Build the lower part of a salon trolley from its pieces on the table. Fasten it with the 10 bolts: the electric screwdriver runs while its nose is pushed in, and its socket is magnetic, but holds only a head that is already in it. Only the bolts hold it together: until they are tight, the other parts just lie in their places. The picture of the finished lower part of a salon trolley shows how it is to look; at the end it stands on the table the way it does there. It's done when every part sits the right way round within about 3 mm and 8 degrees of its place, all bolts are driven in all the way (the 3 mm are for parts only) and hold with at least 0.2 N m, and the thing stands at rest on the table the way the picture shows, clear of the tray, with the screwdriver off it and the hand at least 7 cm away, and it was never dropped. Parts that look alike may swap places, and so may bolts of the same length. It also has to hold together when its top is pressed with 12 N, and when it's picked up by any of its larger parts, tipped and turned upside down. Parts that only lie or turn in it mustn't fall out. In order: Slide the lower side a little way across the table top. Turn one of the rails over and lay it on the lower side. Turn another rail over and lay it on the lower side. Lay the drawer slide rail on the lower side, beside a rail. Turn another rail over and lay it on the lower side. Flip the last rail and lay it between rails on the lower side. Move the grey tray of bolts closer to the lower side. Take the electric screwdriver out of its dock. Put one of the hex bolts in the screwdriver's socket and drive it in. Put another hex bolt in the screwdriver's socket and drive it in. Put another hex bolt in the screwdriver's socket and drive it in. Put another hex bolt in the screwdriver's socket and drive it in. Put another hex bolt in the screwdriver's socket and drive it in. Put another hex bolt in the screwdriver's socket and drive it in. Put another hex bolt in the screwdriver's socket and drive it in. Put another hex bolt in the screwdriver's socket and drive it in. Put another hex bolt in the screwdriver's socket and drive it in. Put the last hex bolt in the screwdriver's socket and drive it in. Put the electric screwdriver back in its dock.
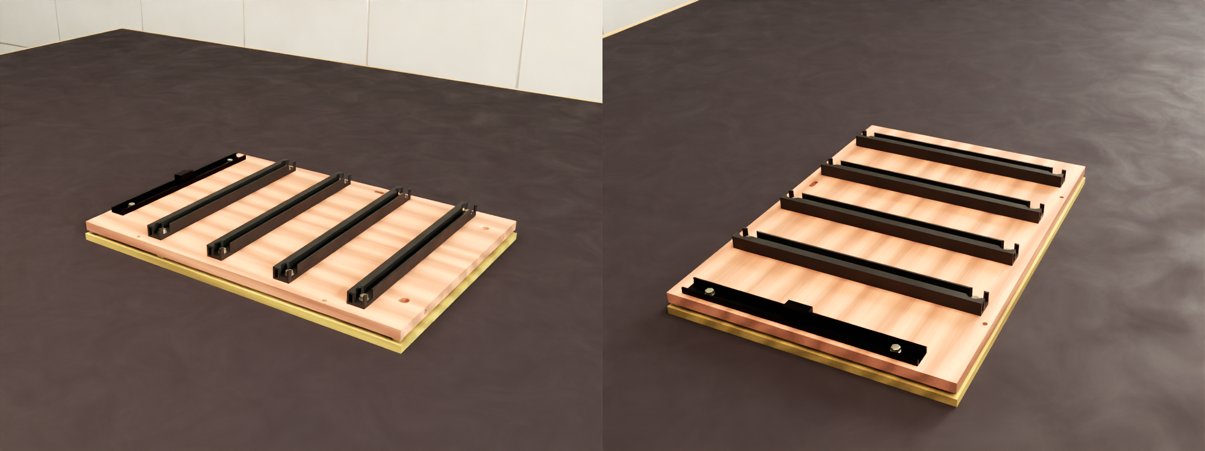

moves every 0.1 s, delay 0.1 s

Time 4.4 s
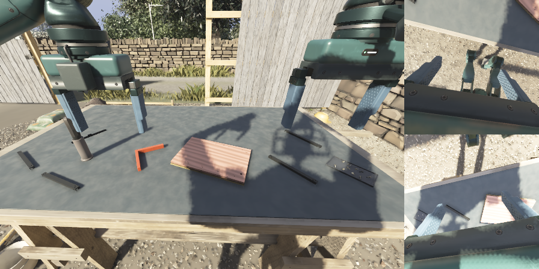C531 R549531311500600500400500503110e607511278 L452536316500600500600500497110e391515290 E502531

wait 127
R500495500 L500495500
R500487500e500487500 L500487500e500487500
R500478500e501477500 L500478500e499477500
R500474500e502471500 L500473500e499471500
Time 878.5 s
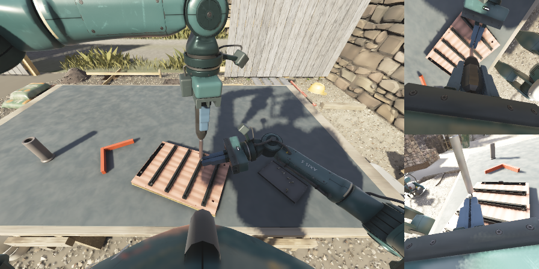C543 R496598324403521487486500599001e598590275 L496560325499600501520501402030e424508305 E500543

hold
hold
hold
hold
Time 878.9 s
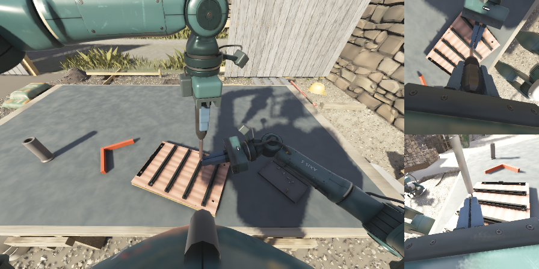C543 R496598324403521487486500599001e598590275 L496560325499600501520501402030e424508305 E500543

hold
hold
hold
hold
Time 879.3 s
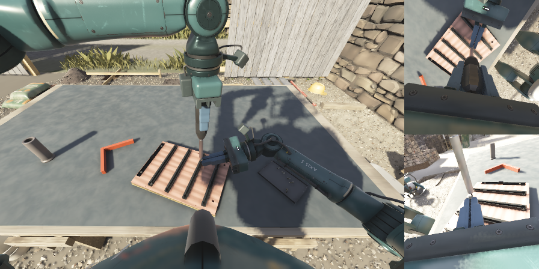C543 R496598324403521487486500599001e598590275 L496560325499600501520501402030e424508305 E500543

hold
hold
hold
hold
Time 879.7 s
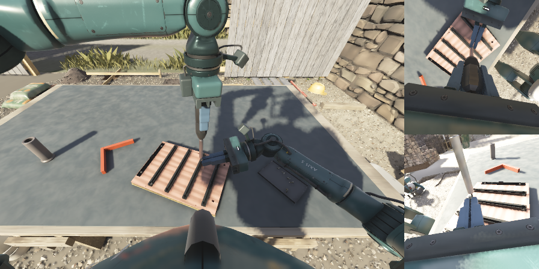C543 R496598324403521487487500599001e598590275 L496560325499600501520501402030e424508305 E500543

hold
hold
hold
hold
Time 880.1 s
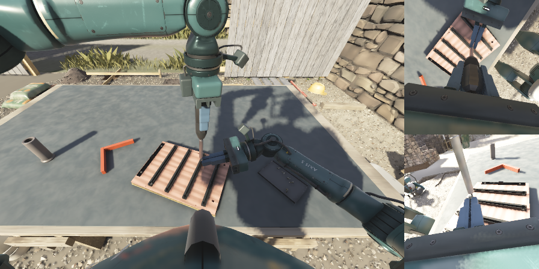C543 R496598324403521487486500599001e598590275 L496560325499600501520501402030e424508305 E500543

hold
hold
hold
hold
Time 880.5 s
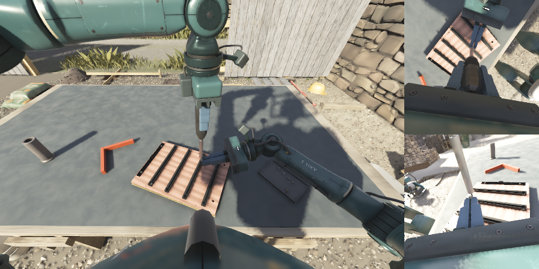C543 R496598324403521487486500599001e598590275 L496560325499600501520501402030e424508305 E500543

hold
hold
hold
hold
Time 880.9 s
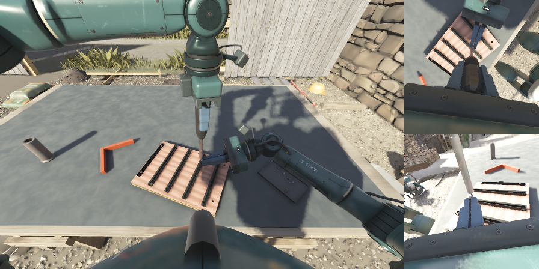C543 R496598324403521487486500599001e598590275 L496560325499600501520501402030e424508305 E500543

hold
hold
hold
hold
